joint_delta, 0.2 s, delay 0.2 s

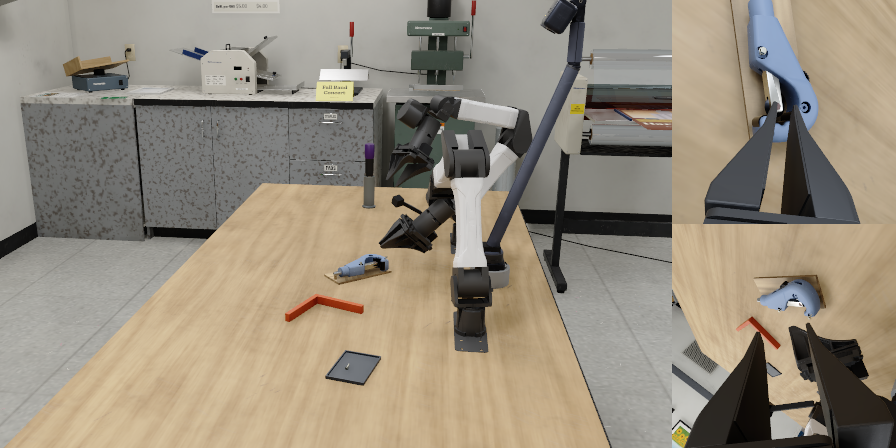R joints 21 -40 119 67 72 -96, 265 -212 211, 40 47 -79, -71 -38 -59, 33. L joints 79 21 107 45 136 -76, 276 -20 86, 72 5 -70, 35 -89 30, 12. Camera 153 1757 693, 13 -95 -30, -99 -14 0

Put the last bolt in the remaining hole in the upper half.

R500500500500500500501 L420479473546479582501
